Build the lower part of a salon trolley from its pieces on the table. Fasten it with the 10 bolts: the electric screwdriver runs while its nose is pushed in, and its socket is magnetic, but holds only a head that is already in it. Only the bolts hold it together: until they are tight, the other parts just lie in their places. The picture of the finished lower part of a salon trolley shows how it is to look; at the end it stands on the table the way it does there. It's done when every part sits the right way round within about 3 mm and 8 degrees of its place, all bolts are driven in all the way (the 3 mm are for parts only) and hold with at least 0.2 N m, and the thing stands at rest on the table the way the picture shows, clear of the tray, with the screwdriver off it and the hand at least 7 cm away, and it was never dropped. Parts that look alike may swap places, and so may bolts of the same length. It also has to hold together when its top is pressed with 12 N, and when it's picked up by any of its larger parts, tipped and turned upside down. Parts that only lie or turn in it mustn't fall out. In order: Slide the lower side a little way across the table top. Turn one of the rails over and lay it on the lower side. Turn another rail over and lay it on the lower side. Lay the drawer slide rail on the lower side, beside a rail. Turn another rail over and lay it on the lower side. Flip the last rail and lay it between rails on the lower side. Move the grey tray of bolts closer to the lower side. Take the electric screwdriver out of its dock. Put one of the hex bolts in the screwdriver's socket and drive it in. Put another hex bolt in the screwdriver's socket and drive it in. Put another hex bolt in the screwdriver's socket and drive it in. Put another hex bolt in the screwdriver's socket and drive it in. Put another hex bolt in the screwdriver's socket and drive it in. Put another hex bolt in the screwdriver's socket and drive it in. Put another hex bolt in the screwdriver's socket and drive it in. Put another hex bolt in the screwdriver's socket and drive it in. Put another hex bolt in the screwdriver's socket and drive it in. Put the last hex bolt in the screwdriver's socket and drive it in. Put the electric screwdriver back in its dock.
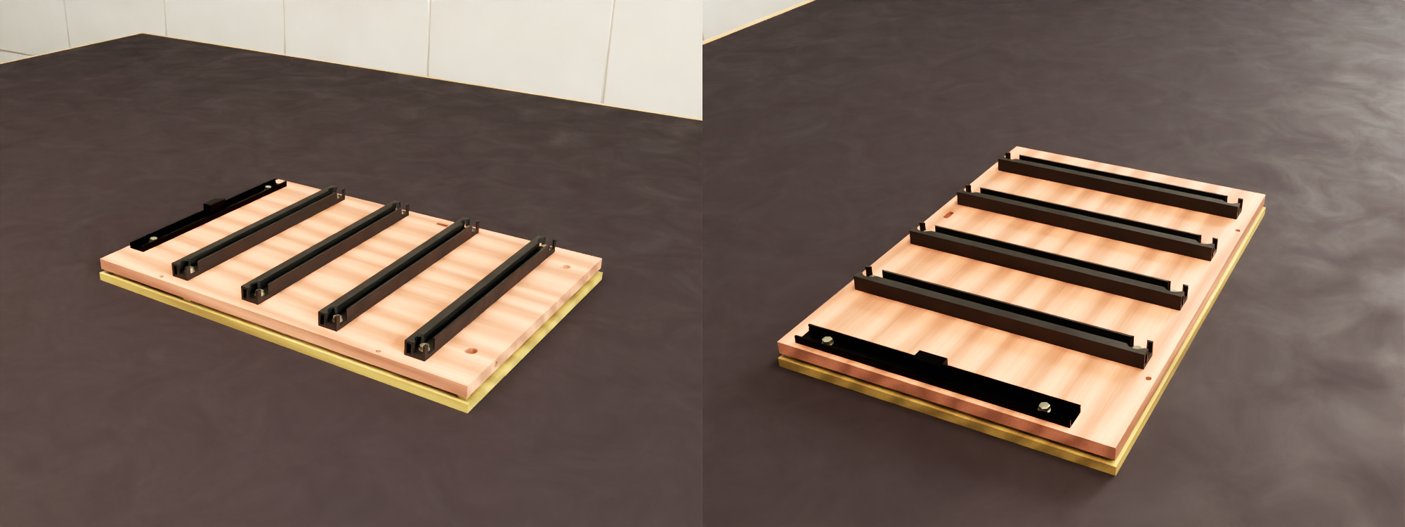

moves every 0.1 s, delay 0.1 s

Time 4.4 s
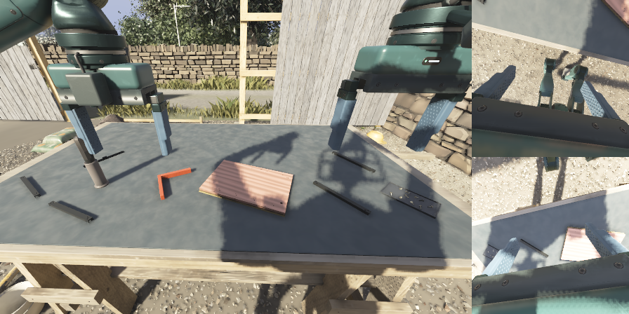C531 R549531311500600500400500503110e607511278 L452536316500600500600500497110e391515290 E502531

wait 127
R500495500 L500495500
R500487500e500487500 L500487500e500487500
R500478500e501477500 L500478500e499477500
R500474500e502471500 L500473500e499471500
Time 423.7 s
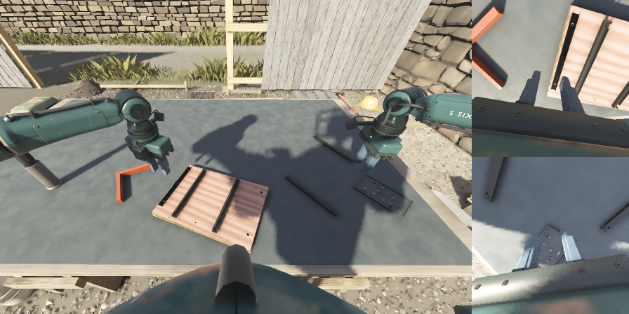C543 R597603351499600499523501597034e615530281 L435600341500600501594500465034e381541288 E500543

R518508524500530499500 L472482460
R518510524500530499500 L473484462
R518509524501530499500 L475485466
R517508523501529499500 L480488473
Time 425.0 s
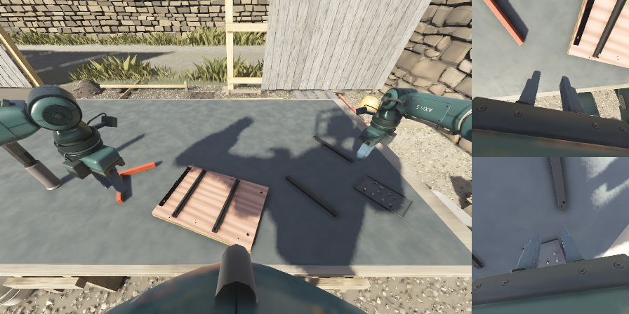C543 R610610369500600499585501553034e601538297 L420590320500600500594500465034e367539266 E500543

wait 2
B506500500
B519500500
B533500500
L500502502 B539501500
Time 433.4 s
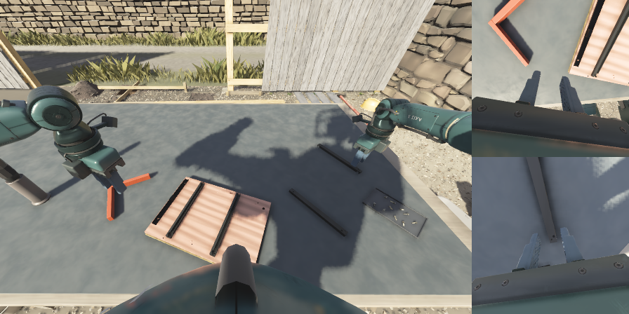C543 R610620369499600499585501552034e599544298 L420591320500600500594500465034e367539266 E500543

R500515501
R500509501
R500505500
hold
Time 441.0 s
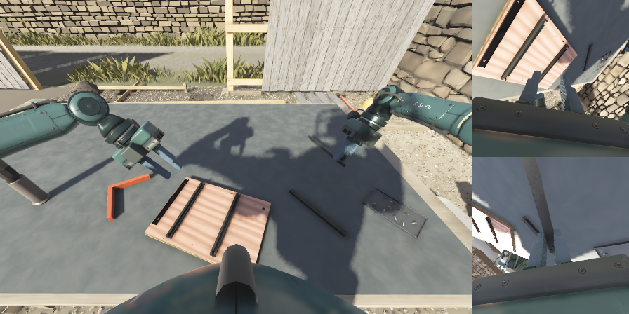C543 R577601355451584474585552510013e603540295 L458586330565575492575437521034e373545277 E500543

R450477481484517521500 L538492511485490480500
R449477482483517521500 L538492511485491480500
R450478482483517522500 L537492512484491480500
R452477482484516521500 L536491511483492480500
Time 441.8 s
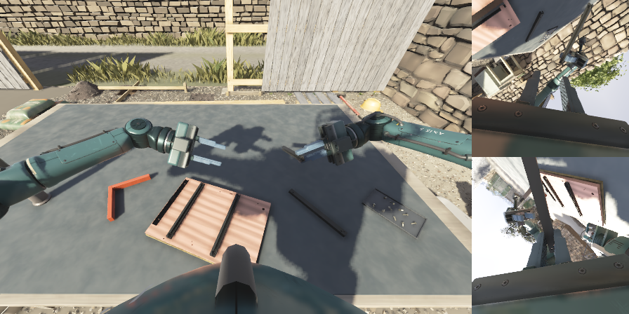C543 R534580339404524484529578445013e616547280 L491579340597520490521431569034e390567289 E500543

R457478485485516519500 L527497503493498492500e522524505
R462482487486514518500 L523500501496499496500
R471486491489511514500 L517501500e514514502
R481491495493508509500 L511501500
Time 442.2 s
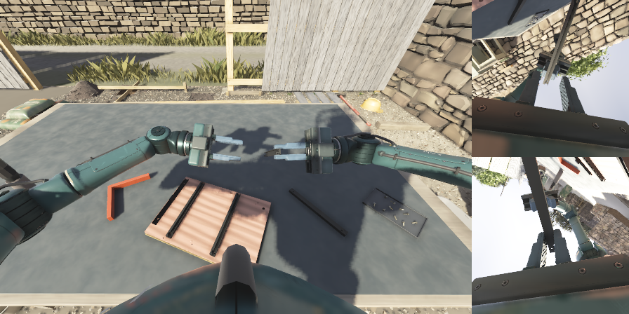C543 R517571333400496502496568427013e618552276 L502578341599509490513436576034e397575291 E500543

R491495497496505504500 L506500499
hold
hold
hold
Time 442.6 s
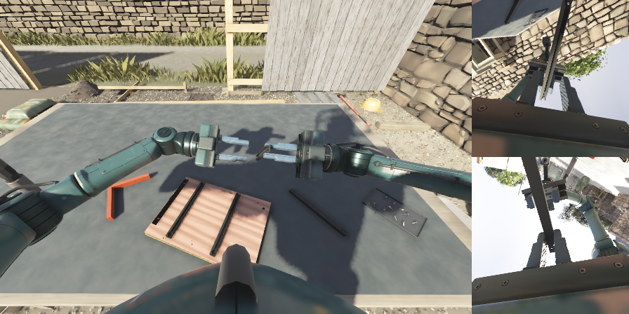C543 R513569332401491509488564424013e618553276 L504578341599509491513436576034e398576291 E500543

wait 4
B497496500
B491489500
B484481500
B479474500
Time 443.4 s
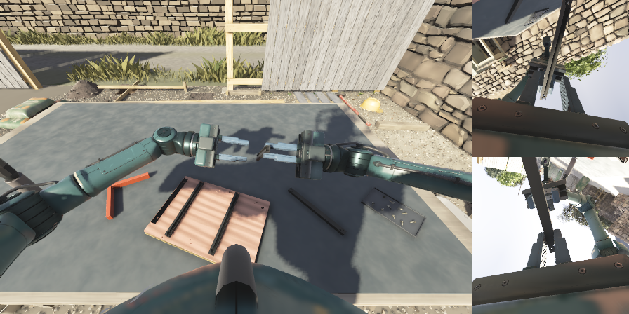C543 R514569332401491509488564424013e619553275 L504578341599509490513436576034e399576291 E500543

B477470500
B477470500
B479474500
B484480501
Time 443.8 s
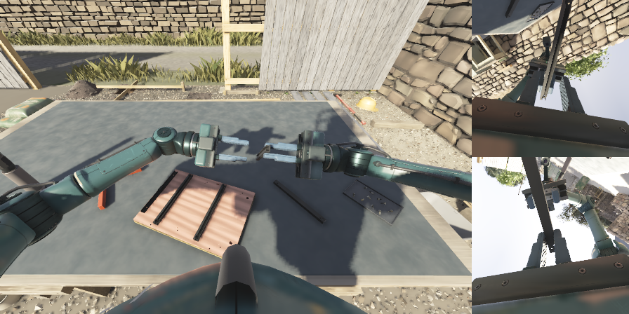C543 R513569332401491509488564424013e618553276 L504578341599509491513436576034e398576291 E500543

B491489501
hold
hold
hold
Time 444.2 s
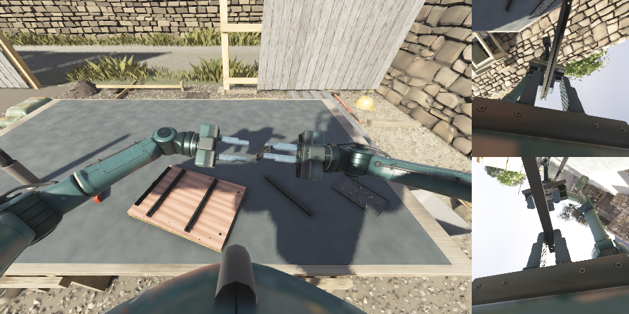C543 R513569332401491509488564424013e618553276 L504578341599509491513436576034e398576291 E500543

hold
hold
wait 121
L501500500
L503500500
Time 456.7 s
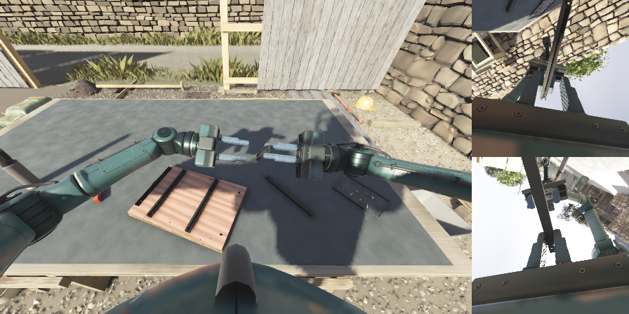C543 R513569332401491509488564424013e618553276 L504578341599509491513436576034e398576291 E500543

L507501499
L512501498
L516501498500500499500
L517501498
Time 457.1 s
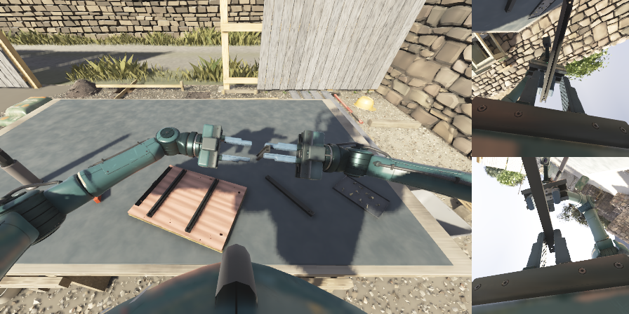C543 R513569332401491509488564424013e618553276 L507578341599509490513436576034e400576292 E500543

L515501498
L512501499
L508500500
L504500500
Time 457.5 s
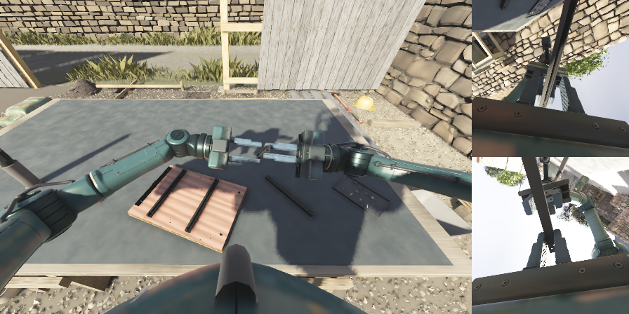C543 R513569332401491509488564424013e618553276 L514579340599508490512436576034e404578294 E500543

L501500500
hold
L500500499500500500466
hold
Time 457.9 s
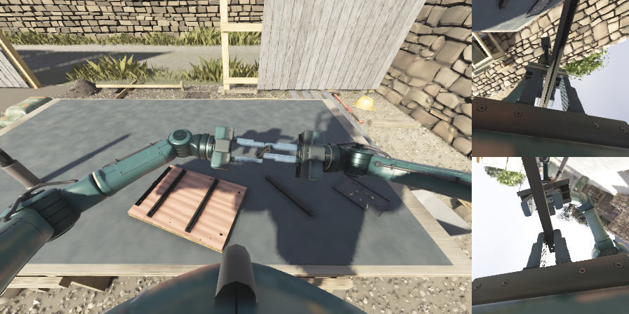C543 R513569332401491509488564424013e618553276 L514579340599508491512436576034e404578294 E500543

L500500500
hold
hold
hold
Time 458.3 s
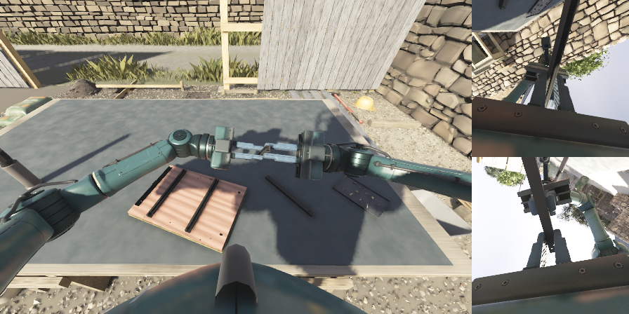C543 R513569332401491509488564424013e618553276 L514579340599508491512436576013e404578294 E500543

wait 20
R500500500500500500521
hold
hold
hold
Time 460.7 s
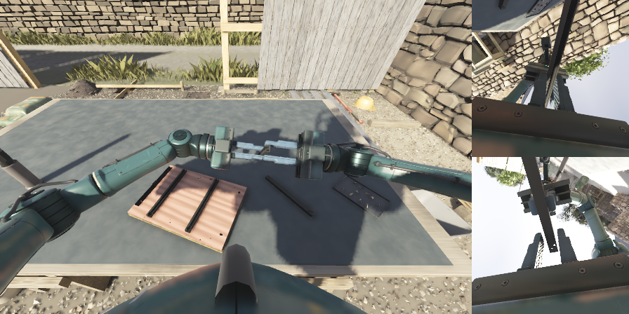C543 R513569332401491509488564424033e618553276 L514579340599508491512436576013e404578294 E500543

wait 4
R501500500
R502500500
R507501499
R514502499
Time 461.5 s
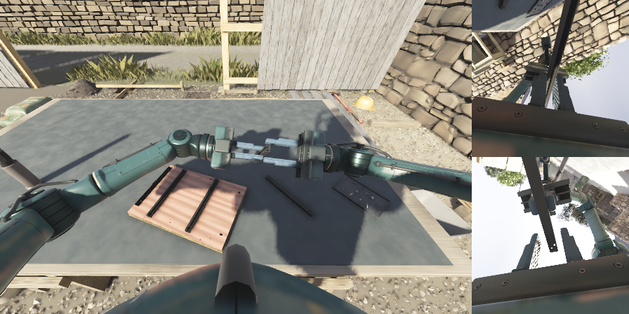C543 R514569332401491509488564424034e619553275 L514579340599508491512436576013e404578294 E500543

R522503498500500498500 L499503498501502502500
R529504497500500496500 L497506496504504506500
R533507496499500491500 L493511492508507510500
R533511495498500483500 L489516488512511515500
